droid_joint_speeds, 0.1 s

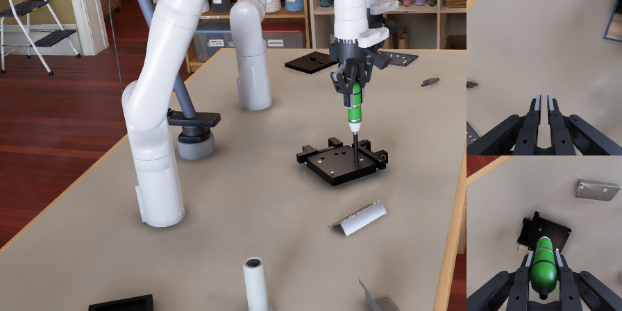R joints 34 28 -1 89 0 63 -60, 453 -58 205, -1 0 -100, -42 -91 0, 31. L joints -5 18 -12 114 5 49 26, 420 299 171, 0 0 -100, -58 -81 0, 10. Camera 810 -1582 851, -36 82 -44, 93 35 -12

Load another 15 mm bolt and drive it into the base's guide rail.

[0.01, 0.02, 0.00, 0.01, 0.00, -0.03, -0.01, 1.00, 0.00, 0.00, 0.00, 0.00, 0.00, 0.00, 0.00, 0.88]
